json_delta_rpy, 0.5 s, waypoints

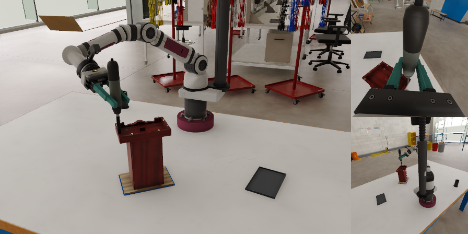R 551 -30 315, 31 86 -40, 94 -34 0, 32. Camera 1274 463 649, -83 -37 -41, -40 92 -2

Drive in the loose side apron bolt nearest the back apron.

{"arm": {"position": {"x": 0.0, "y": 0.0, "z": -6.2}, "rotation": {"roll": -0.3, "pitch": 0.3, "yaw": 0.0}, "grip": 0.00}}
